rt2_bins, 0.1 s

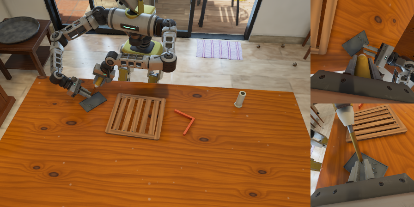R 459 -145 67, -20 74 -65, 97 26 0, 14. L 438 -73 175, 14 -48 -87, 31 -81 50, 31. Base. Camera 1267 555 1171, -61 -21 -77, -32 95 0

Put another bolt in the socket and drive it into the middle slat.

0 128 128 128 128 128 128 216 128 128 128 128 128 128 206 128 128 128
